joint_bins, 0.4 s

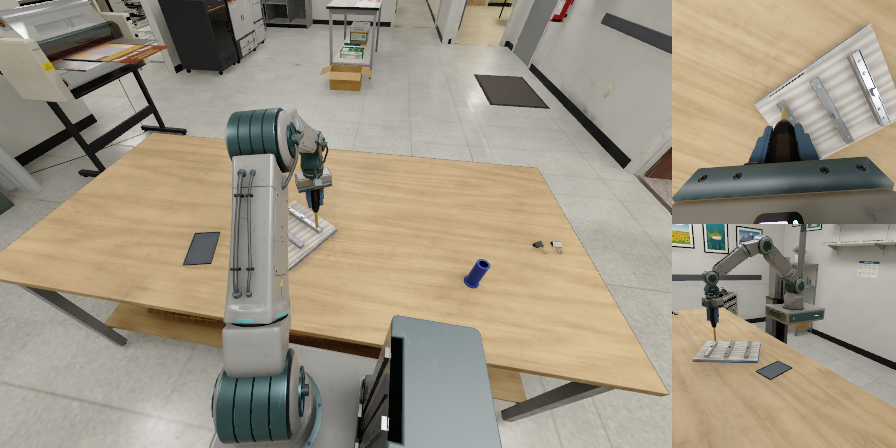R joints 77 47 -10 80 8 55 -28, 128 -596 157, -1 2 -100, 87 49 0, 29. Torso joints 533. Base. Head -80 47. Camera -63 72 784, 12 -67 -73, -98 -17 0

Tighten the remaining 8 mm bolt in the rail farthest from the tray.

128 126 129 128 127 129 125 45 128 128 128 128 128 128
